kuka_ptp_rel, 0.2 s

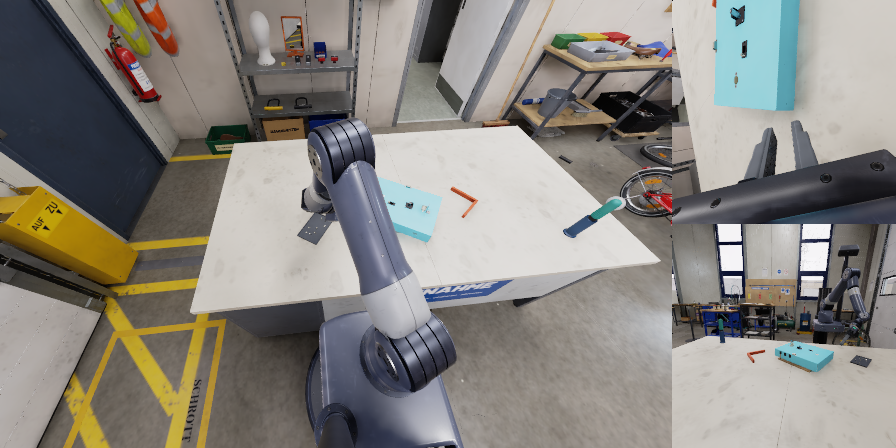R joints -21 57 87 -65 48 0, 576 40 115, 37 -58 -73, -83 14 -54, 20. Torso joints 545. Base. Head -6 54. Camera 14 147 801, 58 -6 -81, -10 -99 0

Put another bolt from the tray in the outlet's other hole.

PTP_REL {A1 -3.37, A2 1.11, A3 1.34, A4 -6.10, A5 1.42, A6 -2.86}
